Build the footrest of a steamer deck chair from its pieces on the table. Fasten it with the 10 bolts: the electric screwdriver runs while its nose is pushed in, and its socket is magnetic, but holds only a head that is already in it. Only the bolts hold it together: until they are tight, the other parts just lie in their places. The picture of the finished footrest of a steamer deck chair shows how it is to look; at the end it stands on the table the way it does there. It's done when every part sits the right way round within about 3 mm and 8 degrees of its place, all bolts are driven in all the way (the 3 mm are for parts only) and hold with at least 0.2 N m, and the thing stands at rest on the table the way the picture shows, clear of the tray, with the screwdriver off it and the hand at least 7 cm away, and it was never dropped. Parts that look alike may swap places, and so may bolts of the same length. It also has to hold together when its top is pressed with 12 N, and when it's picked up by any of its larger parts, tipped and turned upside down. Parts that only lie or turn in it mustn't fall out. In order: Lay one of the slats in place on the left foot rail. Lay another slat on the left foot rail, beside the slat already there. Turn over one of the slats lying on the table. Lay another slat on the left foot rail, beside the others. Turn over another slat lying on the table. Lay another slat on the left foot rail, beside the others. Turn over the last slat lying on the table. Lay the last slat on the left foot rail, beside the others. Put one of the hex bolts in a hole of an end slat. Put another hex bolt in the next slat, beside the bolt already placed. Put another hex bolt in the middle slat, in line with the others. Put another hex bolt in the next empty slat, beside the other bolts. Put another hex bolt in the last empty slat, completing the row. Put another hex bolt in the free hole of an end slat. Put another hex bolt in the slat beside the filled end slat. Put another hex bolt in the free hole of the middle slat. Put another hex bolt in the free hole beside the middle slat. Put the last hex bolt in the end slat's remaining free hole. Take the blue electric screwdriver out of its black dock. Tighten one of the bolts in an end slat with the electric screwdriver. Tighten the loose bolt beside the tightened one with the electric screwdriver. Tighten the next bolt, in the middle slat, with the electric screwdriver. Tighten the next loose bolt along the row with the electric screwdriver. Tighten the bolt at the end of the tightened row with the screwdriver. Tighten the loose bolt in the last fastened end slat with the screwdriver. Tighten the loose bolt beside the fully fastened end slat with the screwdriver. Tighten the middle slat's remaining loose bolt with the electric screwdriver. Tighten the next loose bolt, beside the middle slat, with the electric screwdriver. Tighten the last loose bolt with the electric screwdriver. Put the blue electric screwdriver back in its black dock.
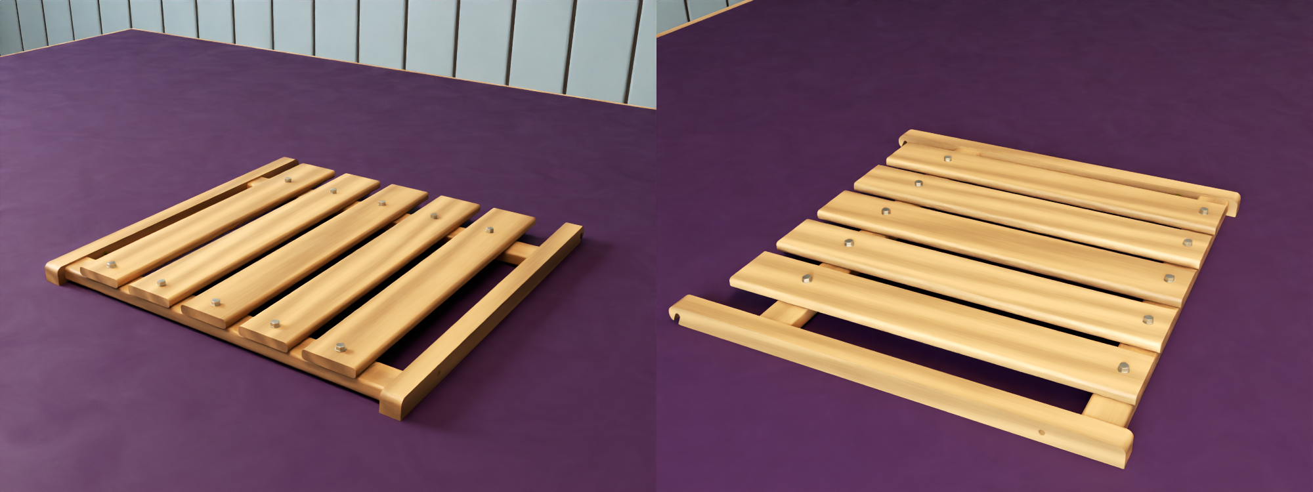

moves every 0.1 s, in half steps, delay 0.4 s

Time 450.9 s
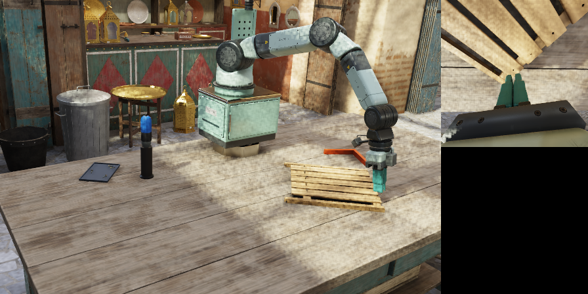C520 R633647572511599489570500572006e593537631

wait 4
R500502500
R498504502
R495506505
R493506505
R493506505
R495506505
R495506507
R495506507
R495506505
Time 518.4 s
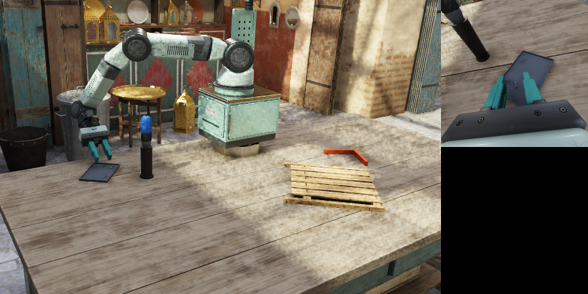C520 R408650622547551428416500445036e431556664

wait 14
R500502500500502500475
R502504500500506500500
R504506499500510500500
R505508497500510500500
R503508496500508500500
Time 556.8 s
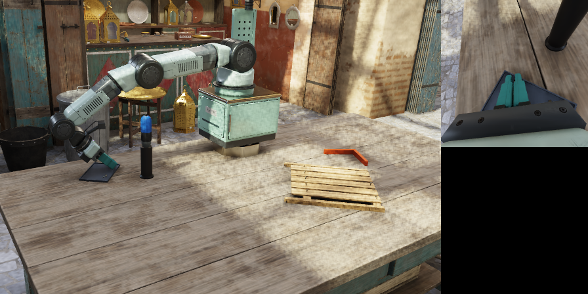C520 R417656622561571536551500414006e443573634

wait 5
R500496502
R499482504500502500500
R499476504500508500500
R502484502500522500500
R504496501500536500500
R502500498500546500500
R503498494500552500500
R501498492500556500500
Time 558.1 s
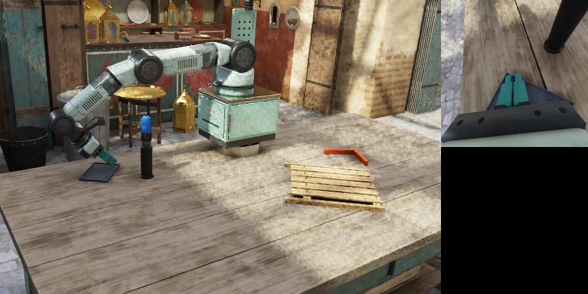C520 R417653623562571534548500412006e443570634

R499500492500556500500
R499500494500556500500
R499500494500554500500
R497500494500546500500
R497502495500538500500
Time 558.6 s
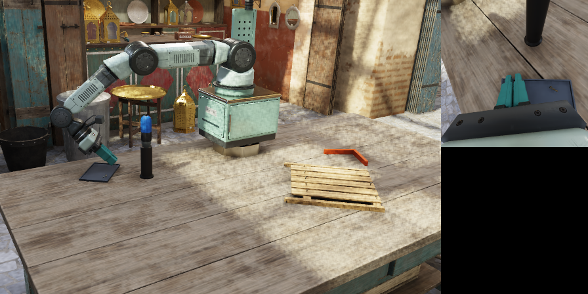C520 R417652622571571504505501400006e438564642

R499508496500528502500
R498510498500520502500
R500512498500510500500
R500512500500504500500
R500510500
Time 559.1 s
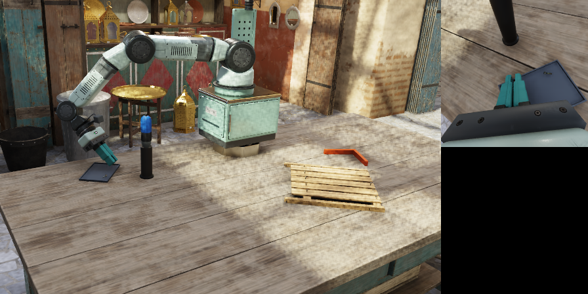C520 R417653620566571475464501407006e435556650

R500506502500500500515
R500504502500500500507
hold
hold
R500500500
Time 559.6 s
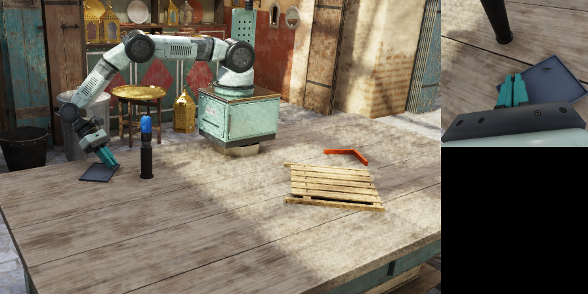C520 R417656620564571470458500409006e435556651

hold
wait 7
R500496500
R500482500498500498500
R498468500497500495500
R494470501492500485500
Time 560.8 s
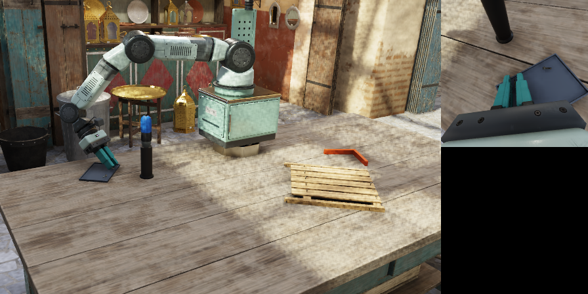C520 R417656620564571470458500409013e435556652

R490480501487500474523
R490490503488500472500
R492498503489500476500
R494504503492500483500
R496506501495500489500
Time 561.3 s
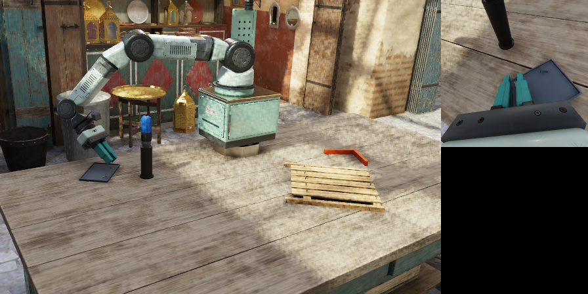C520 R416650620569565468458500409013e434555653

R498504500497500495500
R500506500
hold
hold
hold
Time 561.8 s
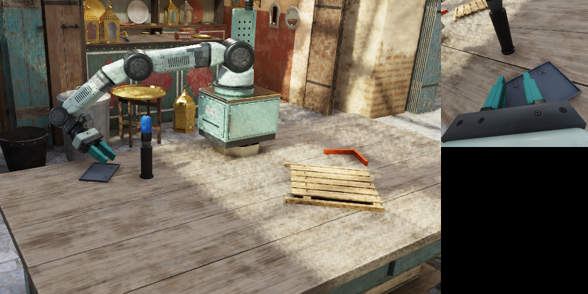C520 R414650620578551464458500409036e433573658

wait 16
R502502500500498500475
R504504499500488498500
R504508499500480498500
R506510499500482500500
R506510499500488500500
R504508499500494500500
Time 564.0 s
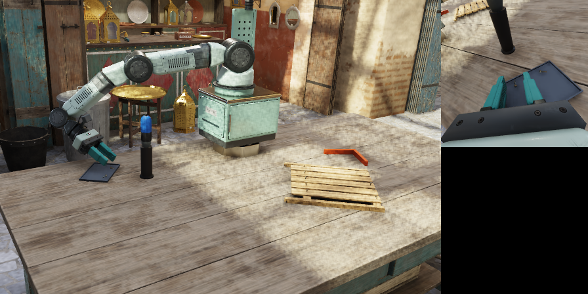C520 R414651621579550464459500409031e433575658

R506510499
R504508499
R504508499
R504508501
R502506500
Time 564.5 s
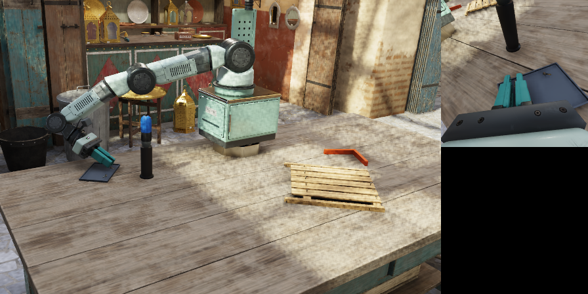C520 R415653620583550474470500405011e435585656

R500506500
hold
R500500500
hold
hold
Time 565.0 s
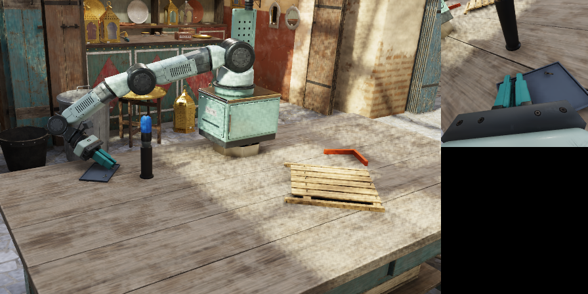C520 R416655620583550474470500405011e435585655

hold
hold
hold
hold
R502500500500500500489
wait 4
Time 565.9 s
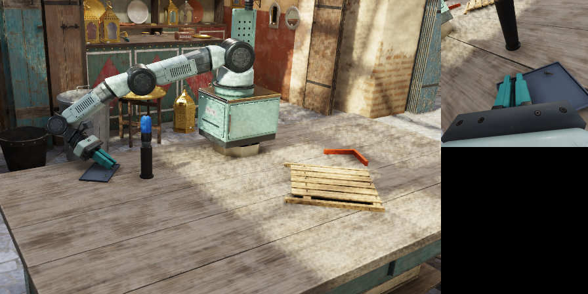C520 R416655620583550474470500405011e436585655

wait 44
R500496500
R500482500
R500462500
R500442500
R500422500
R500406500
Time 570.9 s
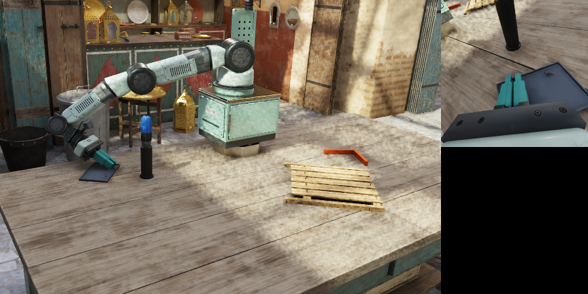C520 R417655620583550474470500405006e435584655

R500396500
R500388502
R500388502
R500390500
R504388499500498500500
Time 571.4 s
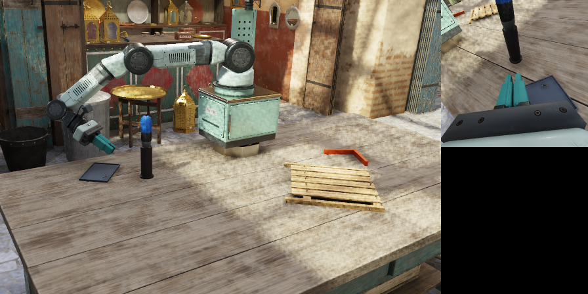C520 R417639620582550474470500405006e433564654

R516394498502492502500
R537408495501484504500
R568442487503472508500
R591472482502464512500
R602492480502458516500
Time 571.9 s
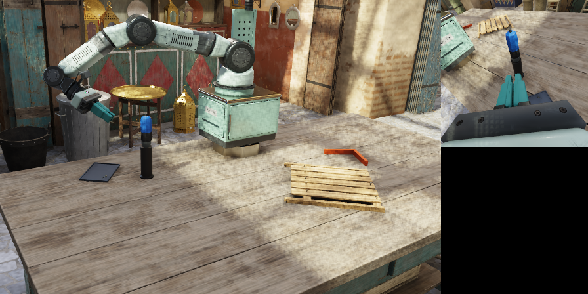C520 R417610620582550474470500405006e437540655

R606502480500456516500
R604506478500456516500
R604504478498456516500
R602502478496456518500
R602502478496456518500
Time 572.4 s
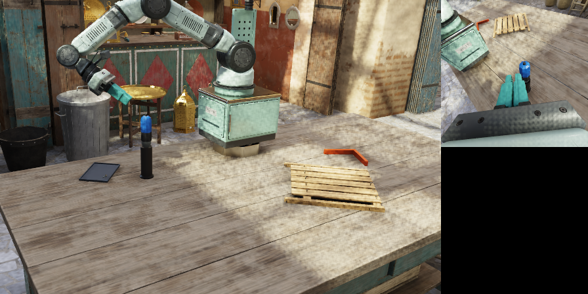C520 R435596617581558496495500400006e450517647

R598502477496458516500e567458481
R600502475494456515500
R598500477492458513500
R600500475490458513500
R600502475488458513500
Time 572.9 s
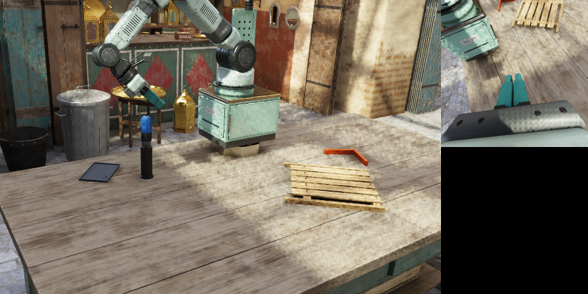C520 R462597611567570524534500406006e469502638

R600502475488456513500
R601502473488456511500
R601502473487458508500
R604502478485458508500
R603504484485456508500
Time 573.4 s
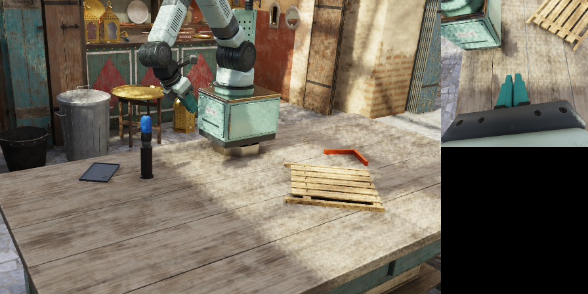C520 R489598605544580541568500426006e487493634

R607502486485454506500
R606502490483456504500e553490499
R605500496483458504500
R607500500483458504500
R609500503484456502500
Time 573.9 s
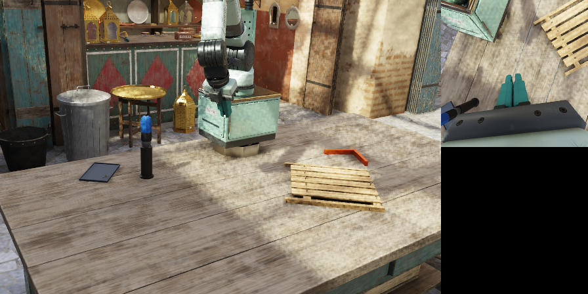C520 R515598599520588543591500458006e504489631

R608502507482456500500
R606502510482456498500
R607500515484456496500
R607500515484456496500
R605502512485458494500e541506497
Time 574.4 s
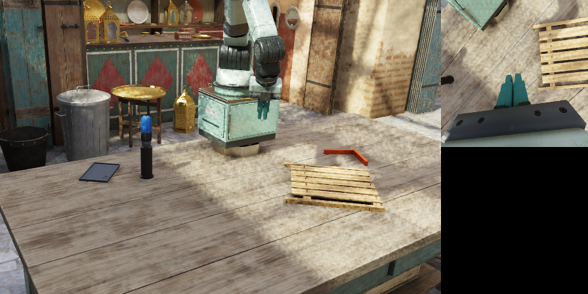C520 R543599598500594534600501498006e519487631

R611500513485458492500
R609500513485458492500
R613498515485456490500
R611500515485456490500
R607500515487458488500
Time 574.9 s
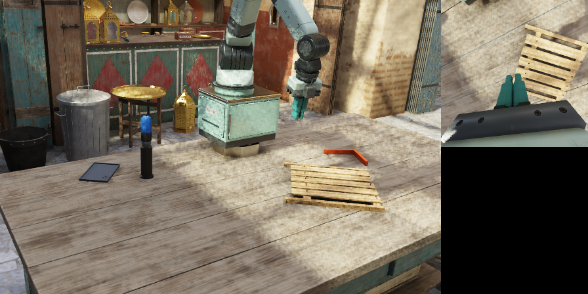C520 R572599601493598518593500537006e532487633

R611500513488456486500
R609500513490456486500
R611500515490456486500
R613502517492456485500e545532484
R607514517492460485500
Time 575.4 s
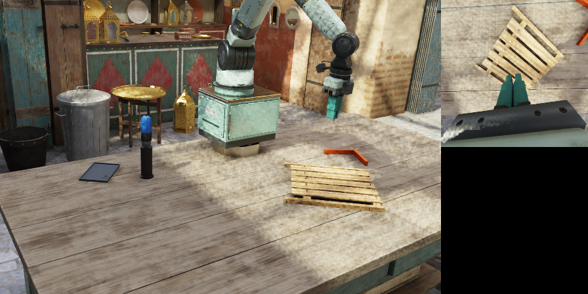C520 R601599605497600503572500570006e545490632

R589544514494468487500
R567574511497476490500
R534596505499486494500
R510608501
R498614500e539558477
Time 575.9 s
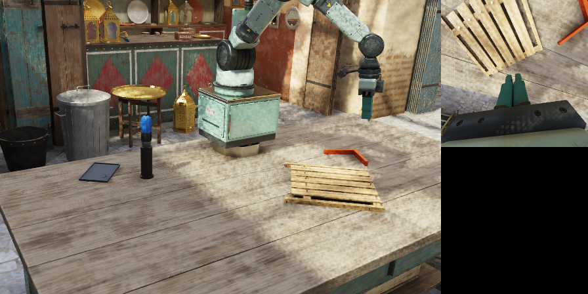C520 R630600608510599496539500592006e557498629

R496606499
R498596500
R500584500
R500564500
R500548500
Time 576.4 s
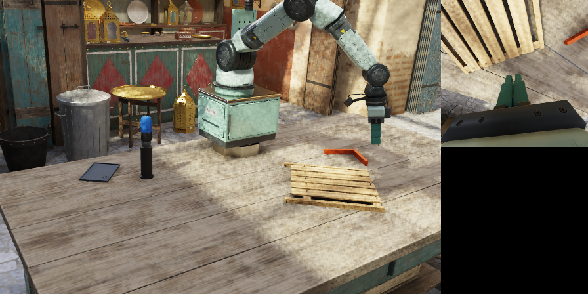C520 R639624610515599496528500596006e569513623

R500530498
R500520500
R500510500
R500508500
hold
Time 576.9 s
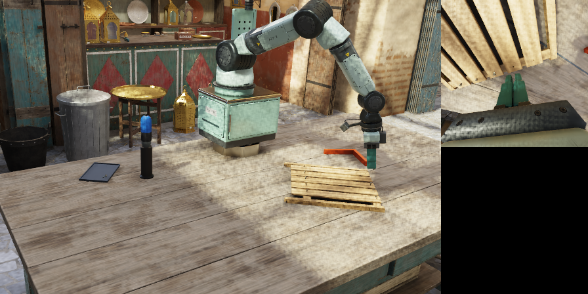C520 R639644610515599496528500596006e577524621

hold
hold
hold
hold
hold
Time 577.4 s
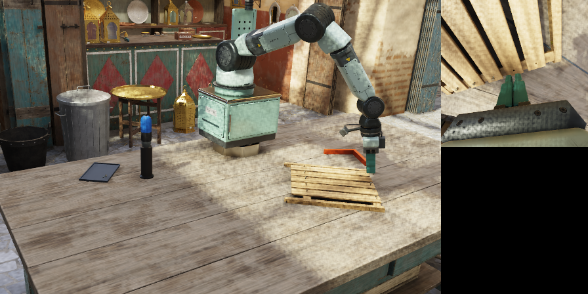C520 R639647610515599496528500596006e579527620

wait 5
R496502501
R492506503
R492506503
R494506503
R494506503
R492508503
R492506501
R492506501
R494508499
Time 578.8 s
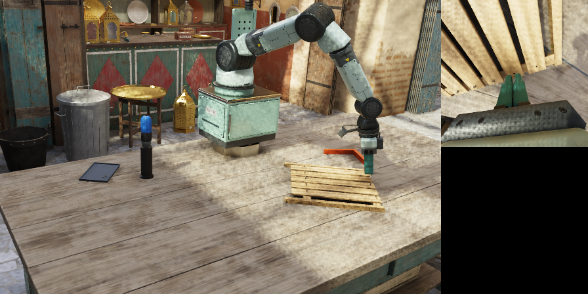C520 R637649610515599496528500596006e579526621

R498508500
R500508500
R500506500
R500504500
R500502500
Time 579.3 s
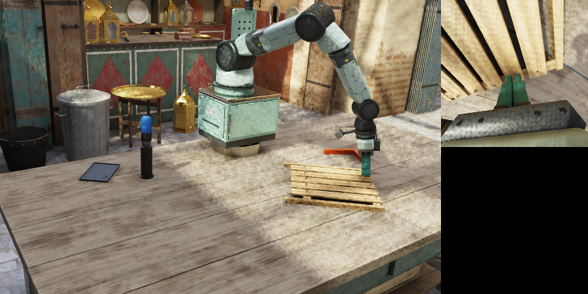C520 R635650611515599496528500596006e579527621

R500502500
R500504500
R500504500498500498500
R500502500499500496500
R500502500499500494500
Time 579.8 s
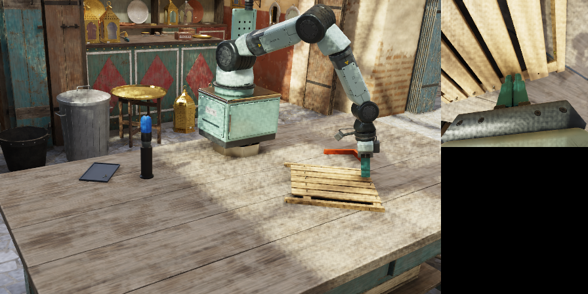C520 R635652611515599496528500596006e579527621

R500502502499500494500
R500504502499500494500
R500504500499500494500
R500502500
hold
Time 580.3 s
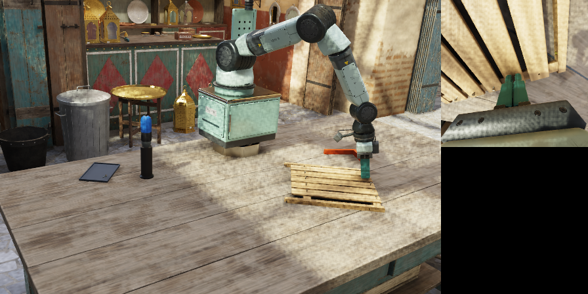C520 R635653611518598495528500596006e580527621

hold
hold
hold
R500500500500500500518
hold
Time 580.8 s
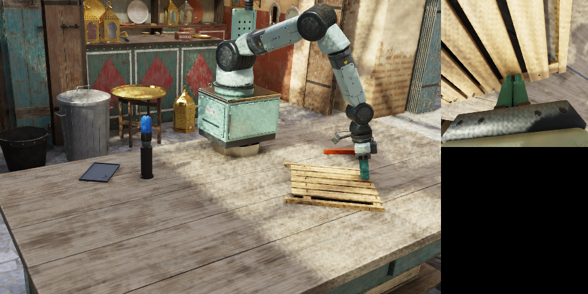C520 R635653611522597494528500596006e581526623

hold
hold
hold
hold
hold
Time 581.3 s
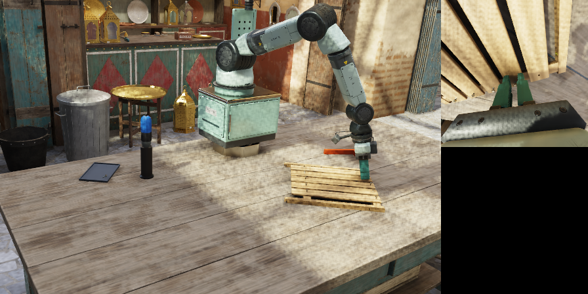C520 R635653611521597494528500596023e581526623

hold
hold
hold
hold
hold
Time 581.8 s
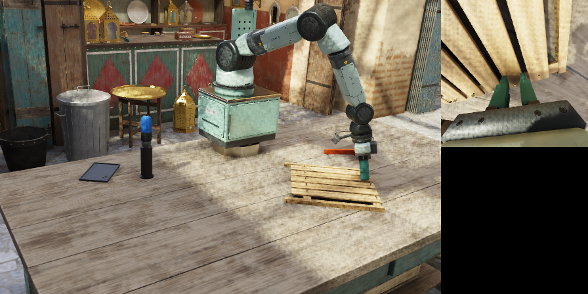C520 R635653611521597494528500596024e581526623

hold
hold
hold
hold
hold
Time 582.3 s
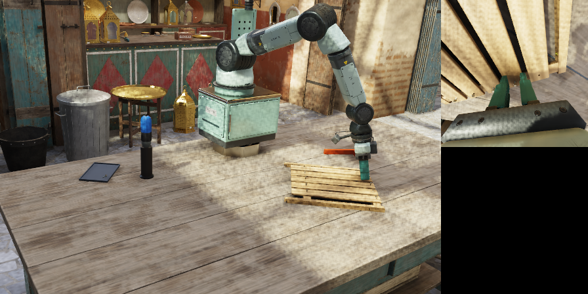C520 R635653611521597494528500596024e581526623

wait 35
R500496500
R500482500
R500462500
R500440500
R502422500500500500512
R502404500e451442501
R498394498
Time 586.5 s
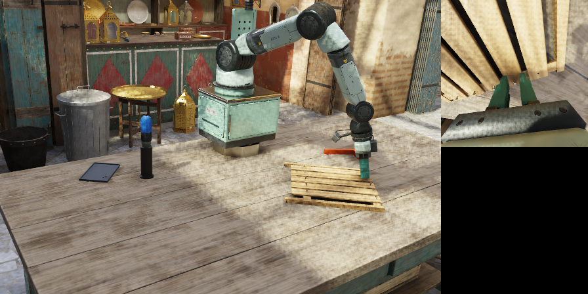C520 R635651611521598494528500596024e580525623

R483394492500504502500
R464410483500510502500
R435442471501516504500
R409470459503522506500e434466493
R397492454503524506500
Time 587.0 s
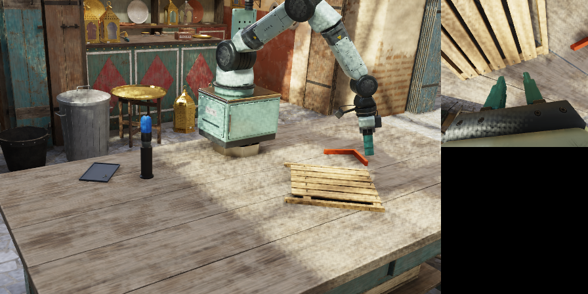C520 R635627611521597494529500596036e569512624

R399500454503524506500
R396502451503526506500
R396500451503526506500
R395500453505526505500
R395500453505526505500
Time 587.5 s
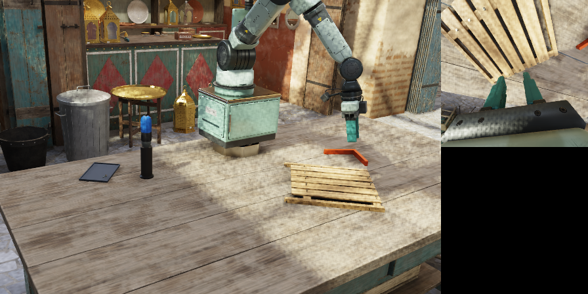C520 R615617602516598492544500590036e553500624

R395502453505524507500
R393502453503524506500
R397502456503526505500e443500490
R397500454505526505500
R397500454505526505500
